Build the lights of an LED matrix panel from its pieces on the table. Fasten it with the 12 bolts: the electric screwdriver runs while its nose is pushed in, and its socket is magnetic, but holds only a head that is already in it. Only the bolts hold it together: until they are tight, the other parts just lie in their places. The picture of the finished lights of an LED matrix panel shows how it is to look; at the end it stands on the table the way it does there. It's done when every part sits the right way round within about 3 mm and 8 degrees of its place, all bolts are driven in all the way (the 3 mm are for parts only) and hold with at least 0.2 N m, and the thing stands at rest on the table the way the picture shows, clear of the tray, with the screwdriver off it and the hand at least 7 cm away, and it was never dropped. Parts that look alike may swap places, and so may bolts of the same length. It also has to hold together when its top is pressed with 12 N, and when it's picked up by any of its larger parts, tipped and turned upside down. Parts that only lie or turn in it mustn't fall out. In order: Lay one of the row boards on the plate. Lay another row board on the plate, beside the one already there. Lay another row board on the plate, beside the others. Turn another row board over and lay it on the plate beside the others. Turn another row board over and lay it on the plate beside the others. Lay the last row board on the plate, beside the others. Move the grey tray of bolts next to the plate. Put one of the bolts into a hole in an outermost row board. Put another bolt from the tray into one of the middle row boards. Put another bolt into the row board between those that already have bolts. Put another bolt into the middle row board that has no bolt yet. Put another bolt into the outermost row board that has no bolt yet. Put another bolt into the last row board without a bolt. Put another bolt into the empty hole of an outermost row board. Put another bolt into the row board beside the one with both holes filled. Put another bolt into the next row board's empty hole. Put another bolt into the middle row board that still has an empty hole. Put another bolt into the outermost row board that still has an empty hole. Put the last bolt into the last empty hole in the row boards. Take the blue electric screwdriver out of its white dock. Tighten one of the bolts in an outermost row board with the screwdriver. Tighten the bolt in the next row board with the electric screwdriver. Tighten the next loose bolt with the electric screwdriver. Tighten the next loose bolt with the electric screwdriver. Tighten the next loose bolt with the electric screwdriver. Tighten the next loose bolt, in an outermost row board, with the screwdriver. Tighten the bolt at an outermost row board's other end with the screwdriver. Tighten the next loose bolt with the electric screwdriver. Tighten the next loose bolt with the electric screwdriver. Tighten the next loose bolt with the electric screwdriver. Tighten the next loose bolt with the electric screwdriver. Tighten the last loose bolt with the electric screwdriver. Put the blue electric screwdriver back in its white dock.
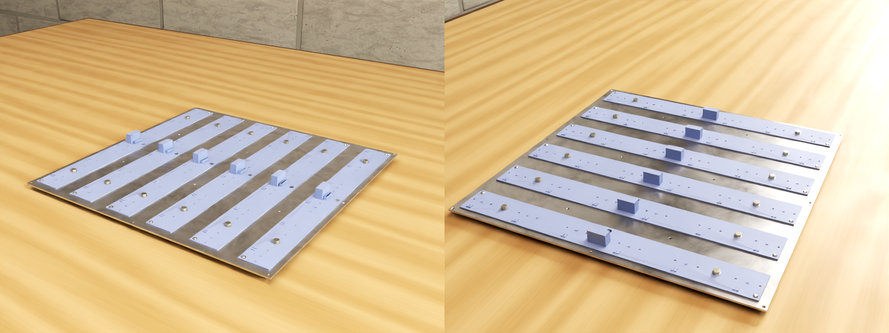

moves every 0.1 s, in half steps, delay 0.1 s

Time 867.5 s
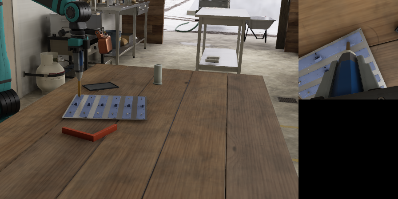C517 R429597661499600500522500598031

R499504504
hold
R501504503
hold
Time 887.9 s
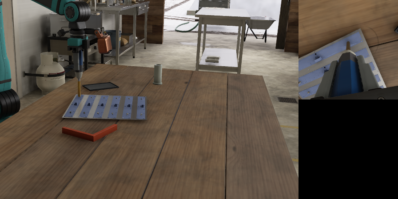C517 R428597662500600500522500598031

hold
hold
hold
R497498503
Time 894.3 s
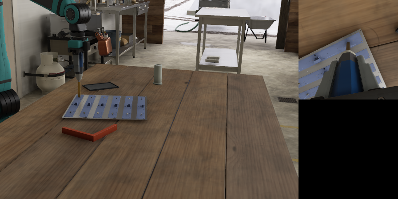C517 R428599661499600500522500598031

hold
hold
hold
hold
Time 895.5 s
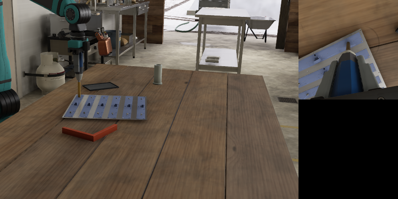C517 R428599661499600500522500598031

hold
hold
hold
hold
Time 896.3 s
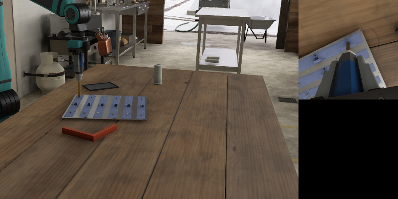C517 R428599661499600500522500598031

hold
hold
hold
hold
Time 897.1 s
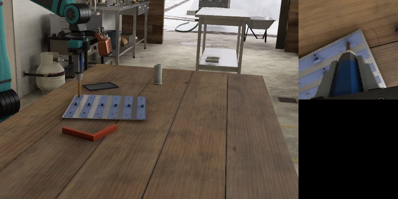C517 R428599661499600500522500598031

hold
hold
hold
hold
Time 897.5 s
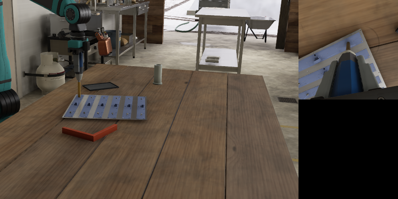C517 R428599661499600500522500598031

hold
hold
hold
hold
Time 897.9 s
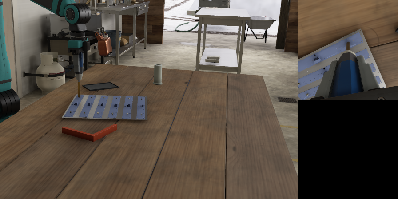C517 R428599661500600500522500598031

hold
hold
hold
hold
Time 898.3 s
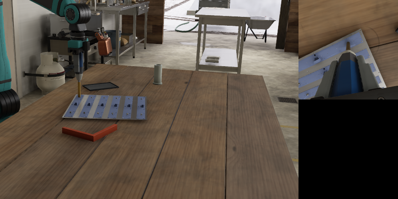C517 R428599661499600500522500598031

hold
hold
hold
hold
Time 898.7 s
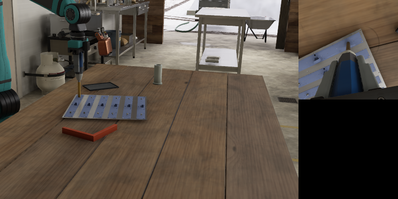C517 R428599661499600500522500598031

hold
hold
hold
R497506501
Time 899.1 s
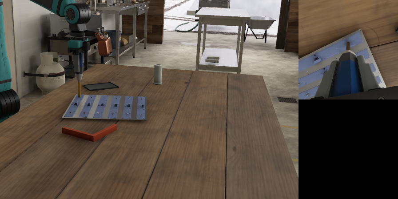C517 R428599661499600500522500598031

R497502501
R497498501
R497494501
R497492501
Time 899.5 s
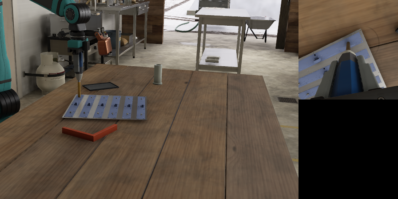C517 R428598661500600500522500598031

R496494494505500498500
R495496485512500496500
R495498474521500495500
R493500467528500493500
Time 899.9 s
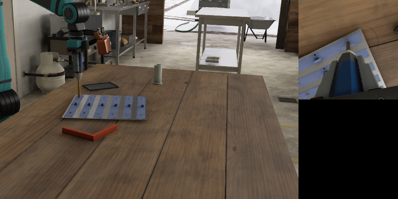C517 R428598660501600505522495598031

R489502462531500492500
R487504459533500491500
R487504459531500492500
R489504460531500492500
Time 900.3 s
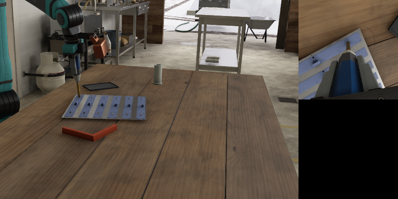C517 R427598655505597525521475594031

R491504467526500495500
R494500476519502494500
R496492488510502495500
R499486497
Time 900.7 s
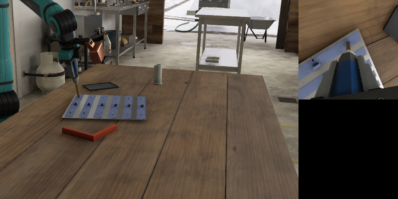C517 R426600650508592539520460590031

R499478502501500498500
R499472497
R502464484495500502500
R504460465490500503500
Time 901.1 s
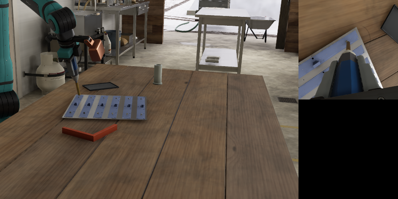C517 R426597649509591540520459589031

R508466443483500504500
R508478426479500505500
R509486412474500505500
R508488405472500507500
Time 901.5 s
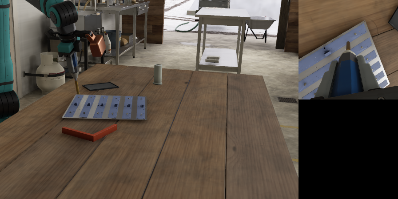C517 R427592640507595532521468592031

R505488401470500506500
R505488400470500506500
R505488400470500506500
R507490402470500506500
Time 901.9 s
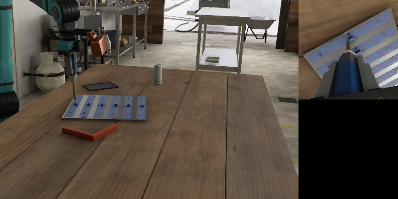C517 R429591623503599517522483596031

R508496415474500505500
R508502433479500505500
R506506455486500503500
R503508474
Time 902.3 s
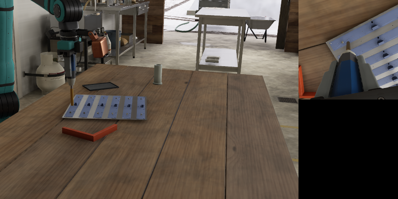C517 R430591610500600503522497597031

R500504489
hold
hold
hold
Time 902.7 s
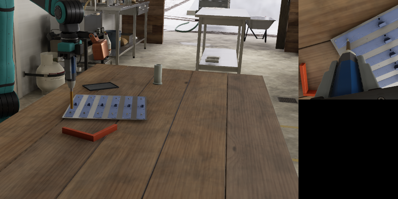C517 R431593607500600501522499598031

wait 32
R503498499501500503500
R507500494506500507500
R511504487511500511500
R513506483515500512500
R511508483514500514500
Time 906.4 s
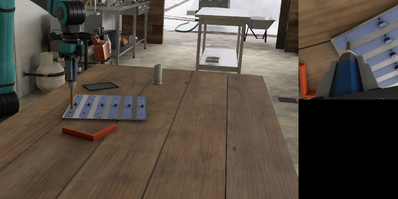C517 R432594606497600504522497597031

R510508485514500514500
R509508488513500511500
R505508493
R500506500
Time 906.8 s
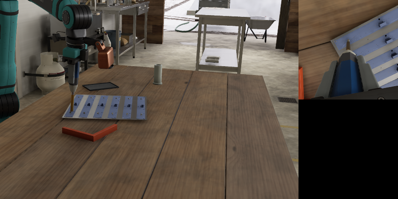C517 R434596604489599512523491597031

R497504503
hold
R497500503
R494500504
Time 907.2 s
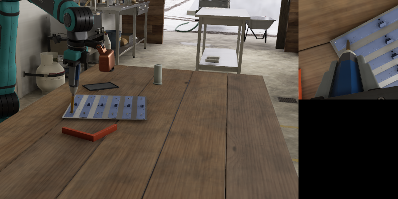C517 R434597603488598513523490597031

hold
R493498506
R493500506
hold
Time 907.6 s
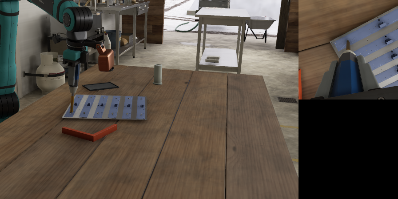C517 R433597604489598513523490597031

R494500504
R492500505496500499500
R488500508493500495500
R484500513488500491500
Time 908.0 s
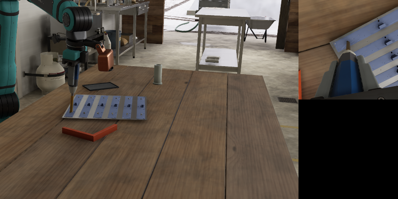C517 R433597604489599513523490597031

R483498517486500486500
R485498518484500486500
R487498517485500484500
R491500514488500487500
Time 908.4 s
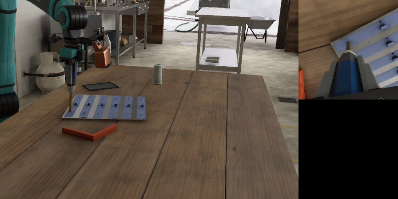C517 R431597606494600506522495597031

R494502511
R495504507
R496504505
R497504503
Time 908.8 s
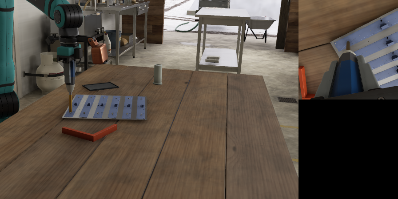C517 R430597608500600500522500598031

R499504504
hold
hold
R497504501
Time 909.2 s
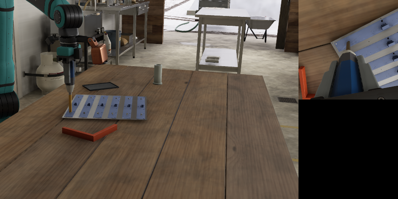C517 R429597608499600500522500598031

R496506500
hold
R499508502
hold
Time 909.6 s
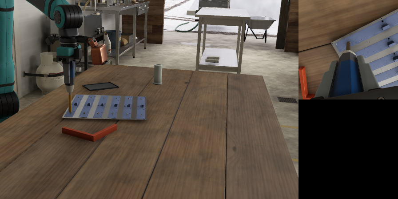C517 R429597608499600500522501598031

R501508503
hold
R500508500
hold
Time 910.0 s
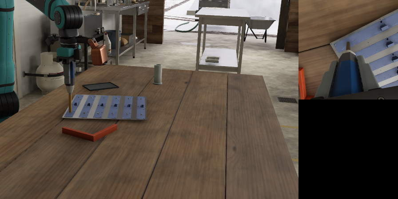C517 R429598608499600501522499598031

R500506500
R502508501
R502508501
R502508501
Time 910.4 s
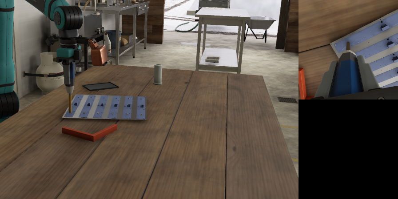C517 R429598608499600501522499597031

hold
R499510502
hold
hold
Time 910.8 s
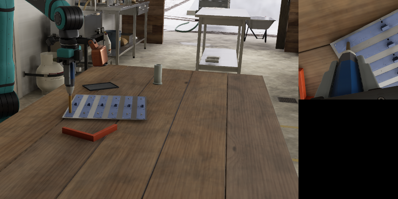C517 R429598608498600501522499598031

R499510502
hold
hold
hold
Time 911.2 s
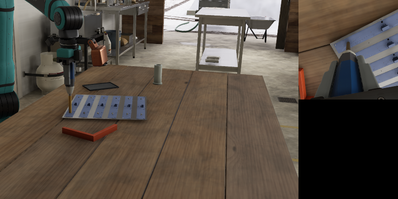C517 R429598608499600501522499598031

hold
hold
R502510501
hold
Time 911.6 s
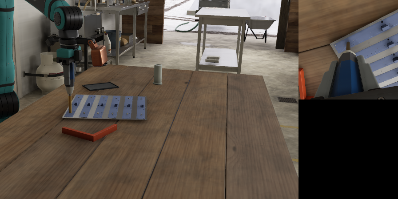C517 R429598608499600501522499598031

hold
hold
hold
hold
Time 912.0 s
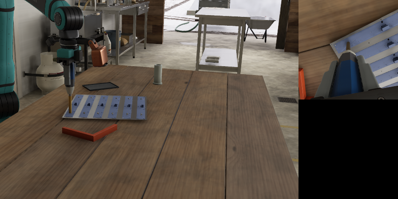C517 R429598608498600501522499598031

hold
hold
hold
hold
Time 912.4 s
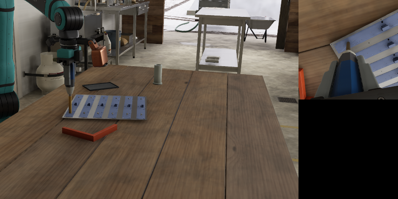C517 R429599608498600501522499598031

hold
hold
hold
hold
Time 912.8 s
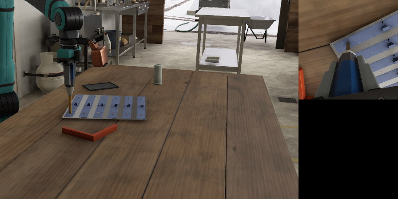C517 R429599608498600501522499598031

hold
hold
hold
hold
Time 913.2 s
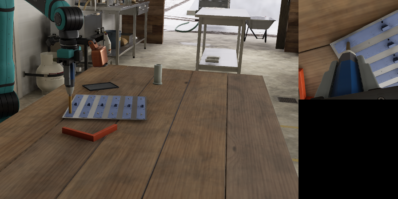C517 R429599608498600501522499598031

R500508500
hold
hold
R499510502
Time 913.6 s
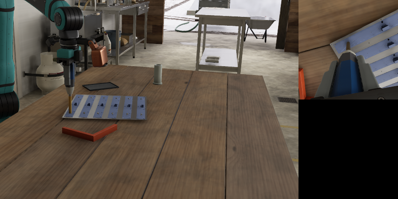C517 R429599608499600501522499598031

hold
hold
hold
hold
